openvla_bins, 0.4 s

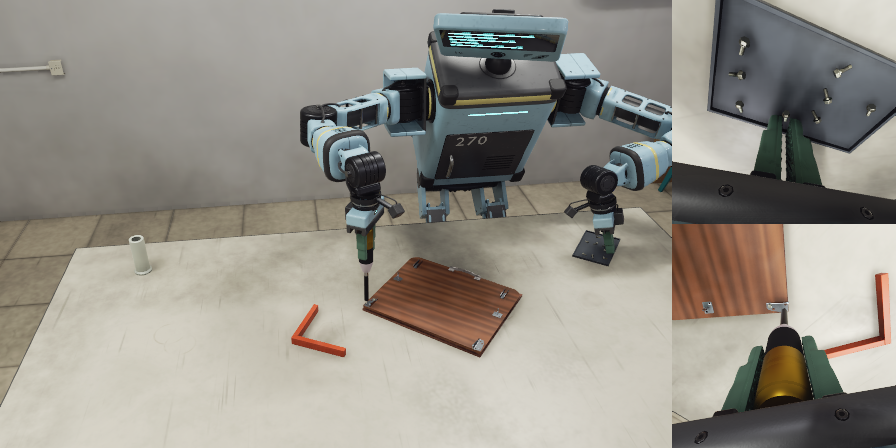R 71 60 1465, 4 86 52, -43 48 -76, 35. L 757 65 1728, 31 87 38, 41 -49 77, 6. Base. Camera 995, -3 -85 -52

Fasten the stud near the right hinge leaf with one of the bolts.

128 128 128 128 128 128 57 128 128 128 128 128 128 0 128 128 128
